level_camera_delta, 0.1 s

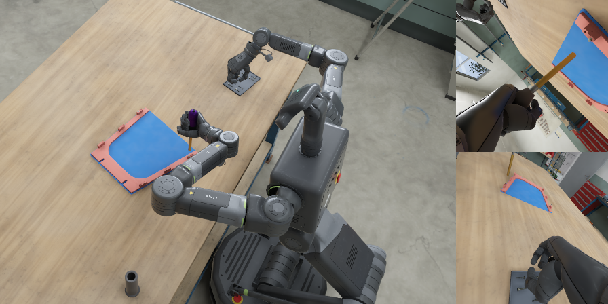R 230 1569 1511, 8 99 -9, -91 4 -41, 0, tips 17 36 106, 19 58 108, 6 44 75, -10 40 66, -21 39 60. L -18 1433 1146, -99 10 4, -6 -20 -98, 0, tips 35 -62 103, 19 -35 71, 5 -34 71, -9 -29 68, -21 -28 66. Base. Camera 1631, 10 80 59, 99 -12 0

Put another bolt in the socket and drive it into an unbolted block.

R505514517491470498501t500500500i501500500m500500500r500500500l500500500 L500500500500500499500t499498499i502492485m500489484r498487482l499489482 B500500500
